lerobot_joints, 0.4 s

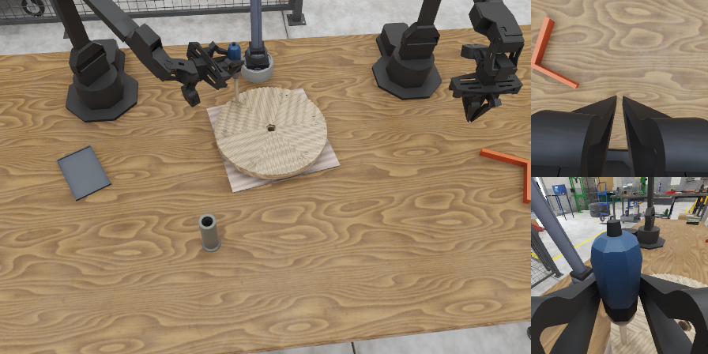R joints 50 -2 124 83 62 62, 162 -70 959, -46 82 -34, 87 49 1, 31. L joints 0 -7 103 0 78 0, 400 469 957, 10 0 -100, -1 -100 -1, 6. Camera 1031 -111 1744, -54 8 -84, 11 99 2
{"right_j1.pos": 50.0, "right_j2.pos": -1.6, "right_j3.pos": 124.0, "right_j4.pos": 82.7, "right_j5.pos": 62.4, "right_j6.pos": 62.4, "right_grip.pos": 47, "left_j1.pos": 0.4, "left_j2.pos": -7.0, "left_j3.pos": 103.4, "left_j4.pos": -0.3, "left_j5.pos": 78.1, "left_j6.pos": -0.2, "left_grip.pos": 9}

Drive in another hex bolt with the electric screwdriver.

{"right_j1.pos": 50.3, "right_j2.pos": -0.9, "right_j3.pos": 123.4, "right_j4.pos": 83.0, "right_j5.pos": 62.1, "right_j6.pos": 62.6, "right_grip.pos": 32, "left_j1.pos": 0.4, "left_j2.pos": -7.0, "left_j3.pos": 103.4, "left_j4.pos": -0.3, "left_j5.pos": 78.1, "left_j6.pos": -0.2, "left_grip.pos": 10}
